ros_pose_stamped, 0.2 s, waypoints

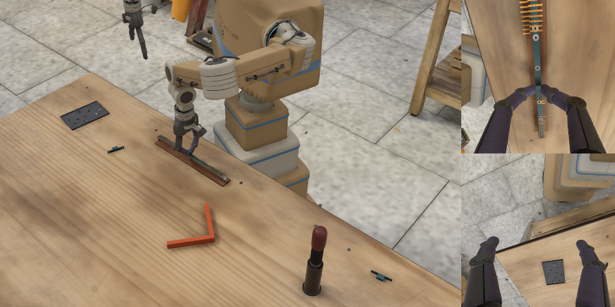R 330 -299 172, 0 0 -100, 0 100 0, 126, tips 0 -74 146, 0 74 147. L 339 176 44, -3 -2 -100, 93 37 -3, 3, tips 0 10 145, 0 -9 146. Base. Camera 763 1385 1178, -32 -67 -67, -90 44 -1
right_pose: {position: {x: 0.3304, y: -0.2986, z: 0.1718}, orientation: {x: 0.000, y: 1.000, z: 0.000, w: 0.001}}
right_gripper: {position: 0.1261}
right_thumb: {thumb_x: 0.0000, thumb_y: -0.0744, thumb_z: 0.1461}
right_index: {index_x: 0.0000, index_y: 0.0737, index_z: 0.1467}
left_pose: {position: {x: 0.3392, y: 0.1760, z: 0.0442}, orientation: {x: -0.563, y: -0.826, z: 0.015, w: 0.007}}
left_gripper: {position: 0.0026}
left_thumb: {thumb_x: 0.0000, thumb_y: 0.0101, thumb_z: 0.1454}
left_index: {index_x: 0.0000, index_y: -0.0091, index_z: 0.1463}
base: {forward: 0.0000, left: 0.0000, turn_left: 0.000}

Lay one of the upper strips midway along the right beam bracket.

right_pose: {position: {x: 0.3304, y: -0.2988, z: 0.1717}, orientation: {x: 0.000, y: 1.000, z: -0.001, w: 0.001}}
right_index: {index_x: 0.0000, index_y: 0.0736, index_z: 0.1467}
left_pose: {position: {x: 0.3392, y: 0.1760, z: 0.0439}, orientation: {x: -0.563, y: -0.826, z: 0.015, w: 0.007}}
left_gripper: {position: 0.0072}
left_thumb: {thumb_x: 0.0000, thumb_y: 0.0133, thumb_z: 0.1455}
left_index: {index_x: 0.0000, index_y: -0.0123, index_z: 0.1464}
